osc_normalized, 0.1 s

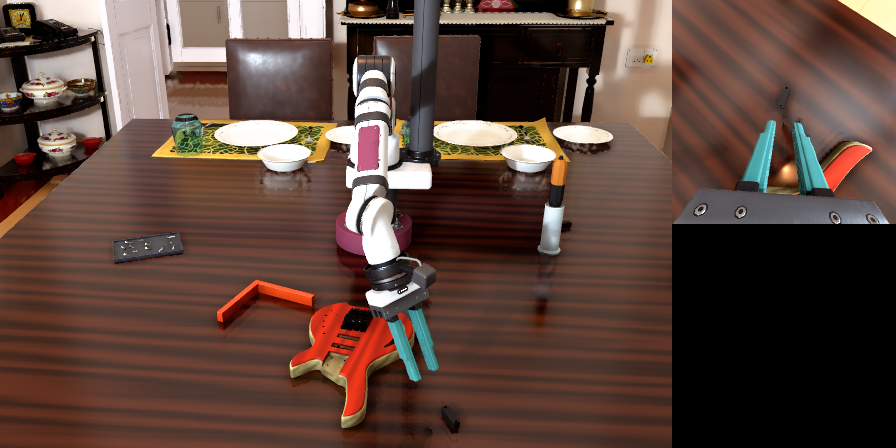R 563 78 827, 22 34 -92, 58 -80 -15, 23. Camera 1430 4 1467, -90 -6 -42, -6 100 -1

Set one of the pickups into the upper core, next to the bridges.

[0.047, 0.047, -0.019, -0.069, 0.016, -0.066, 0.43]
